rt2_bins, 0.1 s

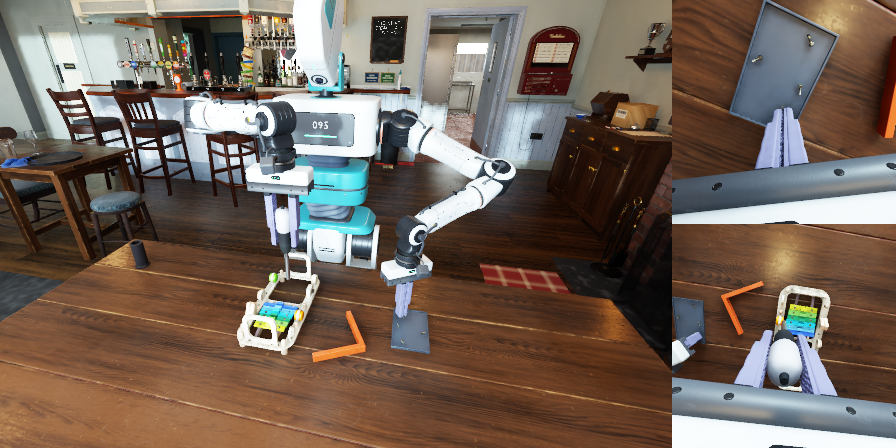R 511 9 293, -1 0 -100, -1 -100 0, 34. L 376 288 20, 0 0 -100, 52 -86 0, 2. Base. Camera 1101 245 644, -88 -18 -45, -20 98 1

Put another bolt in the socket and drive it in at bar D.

0 128 128 128 128 128 128 206 130 120 139 128 128 128 255 128 128 128
